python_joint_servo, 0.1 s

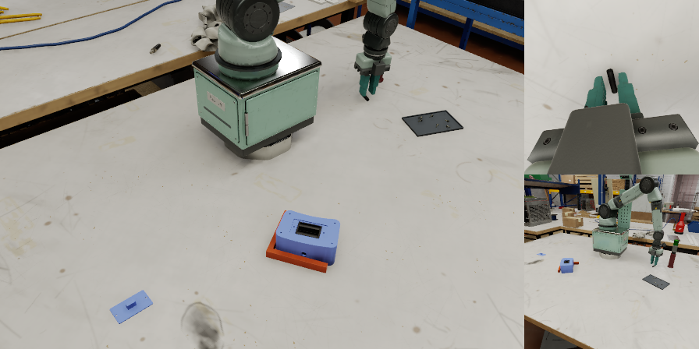R joints -77 54 6 114 -12 13 113, 47 394 35, -4 1 -100, -35 -94 0, 21. Camera 875 -688 816, -59 48 -65, 63 78 0
arm.servo_j([-1.346, 0.942, 0.111, 1.982, -0.209, 0.219, 1.969])
arm.gripper.move(0.021)

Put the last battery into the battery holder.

arm.servo_j([-1.595, 0.957, -0.054, 1.934, -0.213, 0.296, 2.123])
